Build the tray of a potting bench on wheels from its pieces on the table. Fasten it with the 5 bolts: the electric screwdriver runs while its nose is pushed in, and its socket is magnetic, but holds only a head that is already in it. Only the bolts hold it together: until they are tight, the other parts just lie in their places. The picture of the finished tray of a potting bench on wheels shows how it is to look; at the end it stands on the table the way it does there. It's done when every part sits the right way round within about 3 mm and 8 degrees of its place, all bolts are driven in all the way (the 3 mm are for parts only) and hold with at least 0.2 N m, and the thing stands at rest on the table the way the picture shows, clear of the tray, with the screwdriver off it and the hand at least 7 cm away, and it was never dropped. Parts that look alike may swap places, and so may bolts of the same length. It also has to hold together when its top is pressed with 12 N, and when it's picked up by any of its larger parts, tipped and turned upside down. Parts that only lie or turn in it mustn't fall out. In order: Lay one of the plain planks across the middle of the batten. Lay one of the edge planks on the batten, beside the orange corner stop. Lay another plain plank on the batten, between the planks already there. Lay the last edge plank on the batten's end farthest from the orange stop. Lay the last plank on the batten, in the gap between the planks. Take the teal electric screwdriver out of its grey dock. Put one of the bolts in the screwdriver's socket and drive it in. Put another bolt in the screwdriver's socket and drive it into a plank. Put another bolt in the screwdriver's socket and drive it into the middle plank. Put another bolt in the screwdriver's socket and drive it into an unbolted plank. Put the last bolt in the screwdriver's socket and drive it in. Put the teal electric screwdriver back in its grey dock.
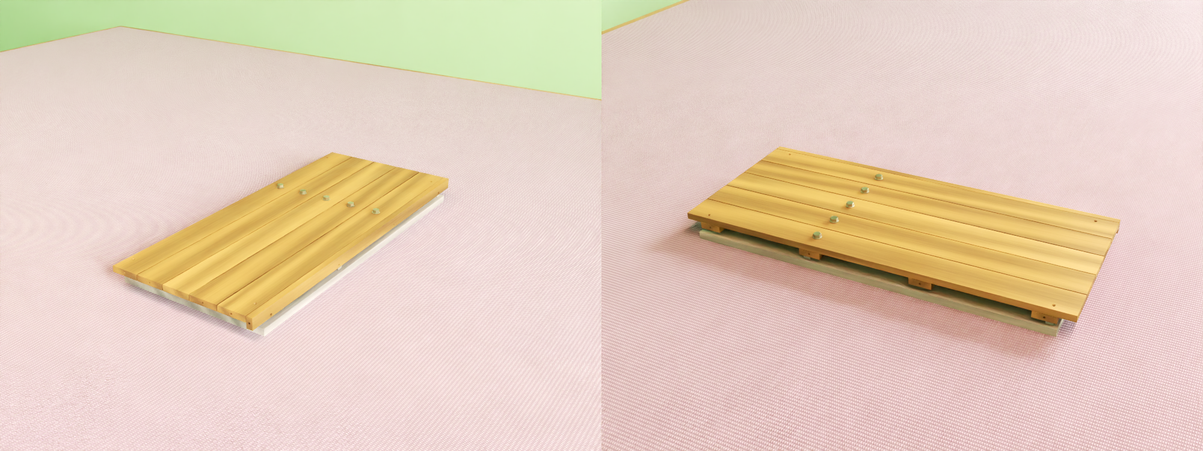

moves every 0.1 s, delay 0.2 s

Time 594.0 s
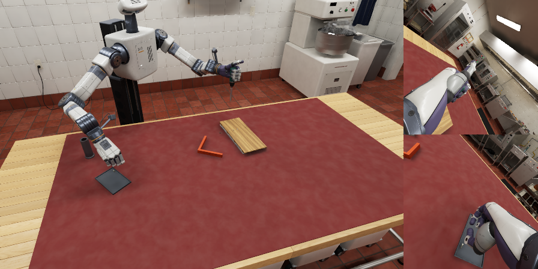C536 R400686454506599515573506432002t517535606i519559608m507544574r490541566l478539559e327651524 L537622552506495400400506494000t566405579i522455577m505458576r489461575l471455576e490658671

hold
hold
hold
hold
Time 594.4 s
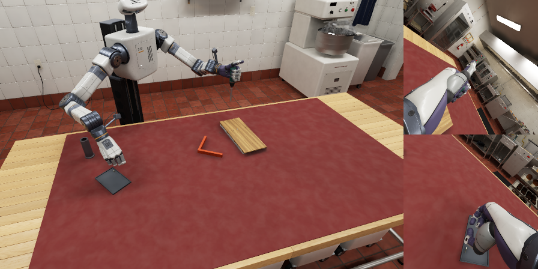C536 R403686454509598516565507424002t517535606i519559608m507544574r490541566l478539559e327651524 L537622552506495400400506494000t566405579i522455577m505458576r489461575l471455576e489658671

B502502496
B508508484
B517517465
B524525449
B528531439
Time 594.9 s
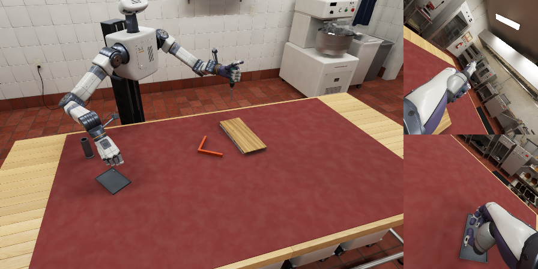C536 R400686454509598516563507423002t517535606i519559608m507544574r490541566l478539559e327651525 L537621550504495400400507496000t566405579i522455577m505458576r489461575l471455576e491658670

B527532438
B524530444
B516523459
B508514477
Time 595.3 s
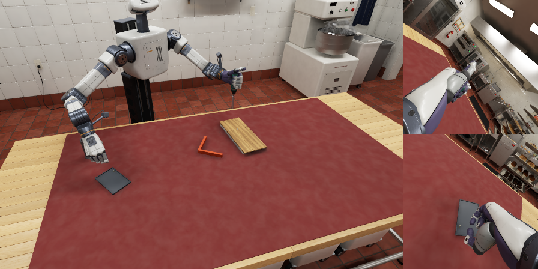C536 R383686458512598514548507413002t517535606i519559608m507544574r490541566l478539559e323651540 L534622527486495401401506514000t566405579i522455577m505458576r489461575l471455576e509658655

hold
hold
hold
hold
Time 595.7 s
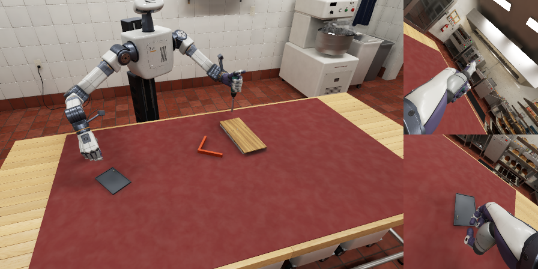C536 R377686461513598513543506410002t517535606i519559608m507544574r490541566l478539559e322651548 L532622521480495402402506520000t566405579i522455577m505458576r489461575l471455576e517658648

hold
hold
hold
hold
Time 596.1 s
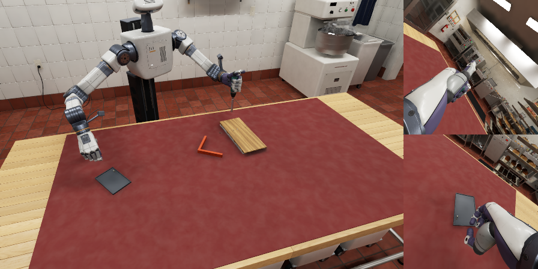C536 R377686461513598513543507410002t517535606i519559608m507544574r490541566l478539559e322651548 L532622521480495402402506520000t566405579i522455577m505458576r489461575l471455576e516658648

hold
hold
hold
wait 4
R501500500500502500500
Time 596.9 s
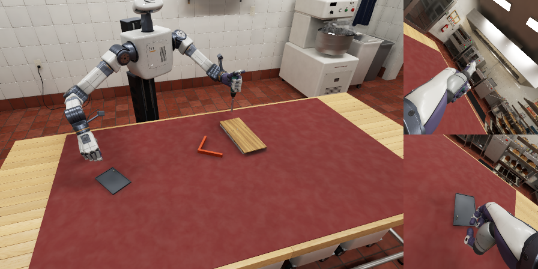C536 R377686461513598513543507410002t517535606i519559608m507544574r490541566l478539559e322651548 L532622521480495402402506520000t566405579i522455577m505458576r489461575l471455576e516658648

R504501499501506499500
R507501499501512499500
R508501498501518498500
R508502499502523498500
R507504499502527496500
